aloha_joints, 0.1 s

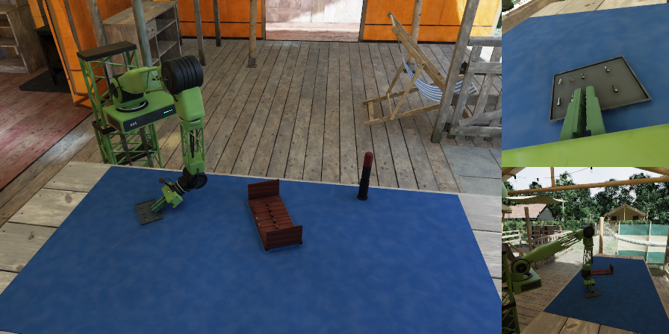R joints 5 65 122 -81 59 8, 628 -254 10, -27 -82 -50, -95 31 0, 6. Torso joints 727. Base. Camera 1900 -779 1097, -63 54 -56, 67 74 -3
[0.089, 1.140, 2.128, -1.419, 1.022, 0.146, 0.06, 0.727, 0.000, 0.000, 0.000]

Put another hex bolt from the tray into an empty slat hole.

[0.089, 1.137, 2.128, -1.418, 1.019, 0.144, 0.00, 0.727, 0.000, 0.000, 0.000]
